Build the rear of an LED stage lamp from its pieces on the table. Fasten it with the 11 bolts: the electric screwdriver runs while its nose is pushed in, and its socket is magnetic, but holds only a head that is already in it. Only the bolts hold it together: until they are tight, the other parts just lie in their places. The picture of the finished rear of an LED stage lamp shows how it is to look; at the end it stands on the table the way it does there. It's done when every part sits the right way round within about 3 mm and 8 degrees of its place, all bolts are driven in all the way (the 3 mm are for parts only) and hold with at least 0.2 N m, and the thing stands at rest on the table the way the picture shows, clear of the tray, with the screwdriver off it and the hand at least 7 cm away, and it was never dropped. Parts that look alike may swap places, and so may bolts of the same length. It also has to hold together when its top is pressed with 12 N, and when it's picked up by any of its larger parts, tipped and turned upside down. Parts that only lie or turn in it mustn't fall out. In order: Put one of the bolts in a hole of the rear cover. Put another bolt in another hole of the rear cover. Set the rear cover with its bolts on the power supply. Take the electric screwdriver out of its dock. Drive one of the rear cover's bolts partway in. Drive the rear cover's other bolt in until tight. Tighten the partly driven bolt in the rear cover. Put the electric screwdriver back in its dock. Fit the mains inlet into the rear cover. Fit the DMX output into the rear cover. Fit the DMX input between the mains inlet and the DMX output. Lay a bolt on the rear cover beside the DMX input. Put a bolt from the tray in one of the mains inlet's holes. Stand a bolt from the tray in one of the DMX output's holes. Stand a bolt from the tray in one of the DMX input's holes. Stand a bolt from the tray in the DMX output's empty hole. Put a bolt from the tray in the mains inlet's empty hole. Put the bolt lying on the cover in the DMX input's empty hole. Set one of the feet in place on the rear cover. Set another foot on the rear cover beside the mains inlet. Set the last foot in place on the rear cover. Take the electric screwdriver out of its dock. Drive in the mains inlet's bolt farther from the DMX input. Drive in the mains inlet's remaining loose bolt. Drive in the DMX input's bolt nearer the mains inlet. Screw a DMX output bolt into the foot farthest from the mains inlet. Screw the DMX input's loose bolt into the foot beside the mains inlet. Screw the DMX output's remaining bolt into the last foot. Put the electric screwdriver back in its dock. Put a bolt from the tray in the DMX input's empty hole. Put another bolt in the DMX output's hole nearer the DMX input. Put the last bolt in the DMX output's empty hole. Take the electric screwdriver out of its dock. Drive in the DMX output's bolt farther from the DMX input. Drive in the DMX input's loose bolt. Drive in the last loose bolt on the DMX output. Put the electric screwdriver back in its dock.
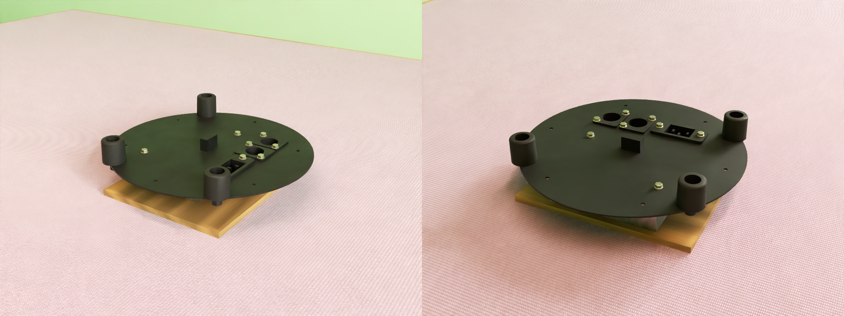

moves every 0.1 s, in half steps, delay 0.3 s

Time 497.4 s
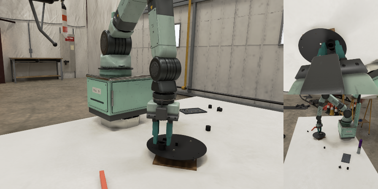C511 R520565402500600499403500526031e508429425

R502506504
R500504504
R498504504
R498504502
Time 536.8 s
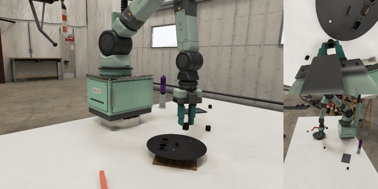C511 R542559430500600500402500483030e525422447

R447506442498532502500
R452510450498530500500
R464514464500522500500
R477518477500514500500
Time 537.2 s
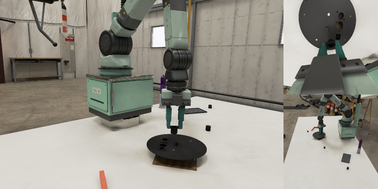C511 R529559416500600500401500510030e517423438

R487516487
R496510494
R500506500
hold
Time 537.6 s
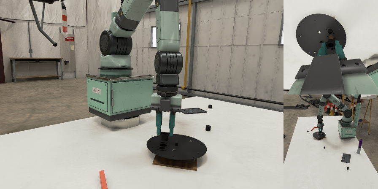C511 R522562409500600500403500525030e514426432

hold
hold
hold
hold
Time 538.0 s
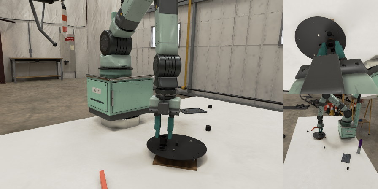C511 R522563409500600500403500524030e514426432

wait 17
R500502500
R500506498
R500508498
R500508500
R500508500
R500508500
R500508500
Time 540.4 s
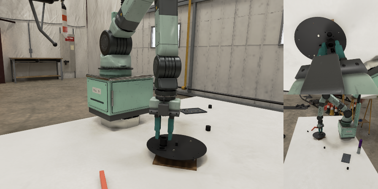C511 R522564409500600500403500524030e515427431

R500508500
R500500500
hold
hold
hold
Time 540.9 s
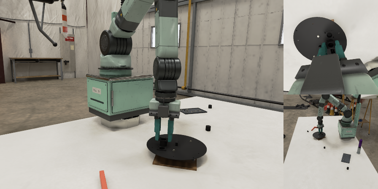C511 R522565409500600500403500525030e514428430

hold
hold
hold
R500502500
R500504500
R500506500
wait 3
R500504500
R498504500
R500506502
hold
R502506502
R504504500
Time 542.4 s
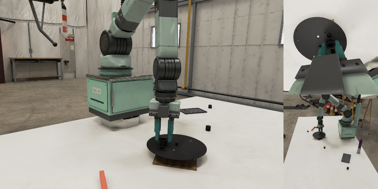C511 R522565409500600499403500524030e514428430

R502506500
R500506498
R498506498
R496504498
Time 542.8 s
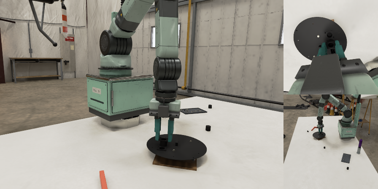C511 R522565409500600500403500524030e515428430

R494504500
R494506500
R496506504
R498506506
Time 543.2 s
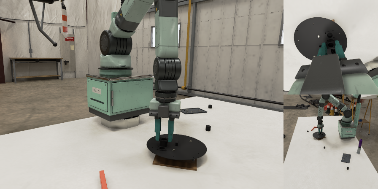C511 R522565408500600500403500524030e514428430

hold
R500506508
R502506508
R504506508
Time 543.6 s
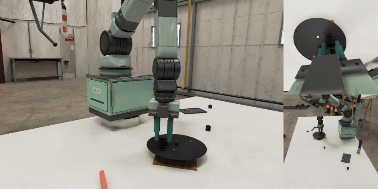C511 R521565409500600499403500524030e514428430

R504506504
R504506502
R502506498
R502504494
